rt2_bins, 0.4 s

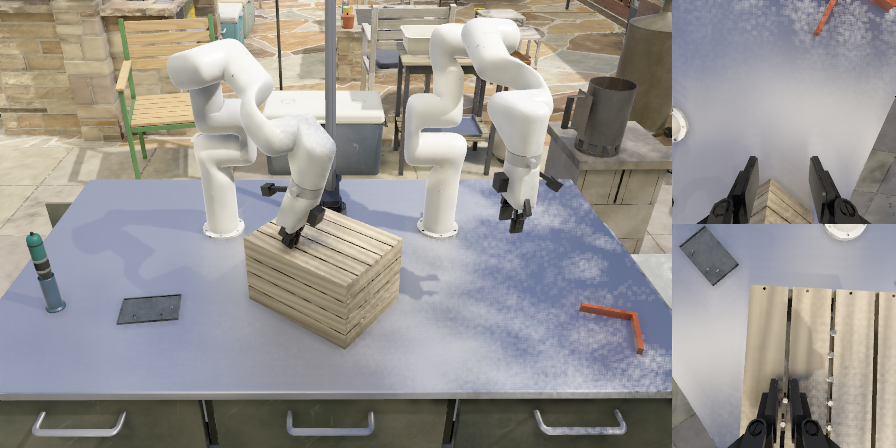R 432 -91 218, -17 -25 -95, -83 56 0, 11. L 401 431 249, 0 0 -100, 98 17 0, 50. Camera 1581 5 976, -85 1 -53, 1 100 0

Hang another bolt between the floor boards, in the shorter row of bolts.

0 128 128 131 128 128 128 223 128 128 128 128 128 128 111
